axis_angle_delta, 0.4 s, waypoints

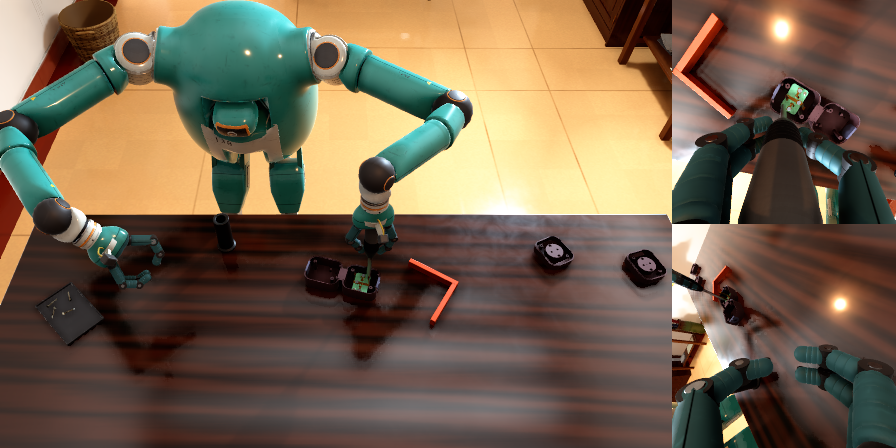R 551 -146 912, 5 69 -72, 60 -60 -53, 20, tips 0 -19 129, 12 18 131, -12 18 131. L 473 329 900, 0 0 -100, 19 -98 0, 25, tips 0 22 145, 12 -20 146, -12 -20 146. Base. Camera 1258 241 1935, -64 1 -77, 0 100 1

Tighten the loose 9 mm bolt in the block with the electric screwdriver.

right position: 0.0 0.0 0.0; gripper: 2.0; thumb: 0.0 0.0 0.0; index: 0.0 0.0 0.0; middle: 0.0 0.0 0.0
left position: 0.0 0.0 -0.1; rotation: -0.98 -0.20 -0.09 0.1; gripper: 1.0; thumb: 0.0 -1.9 -0.7; index: 0.0 1.5 -0.5; middle: 0.0 1.4 -0.5
base: 0.0 0.0 0.0
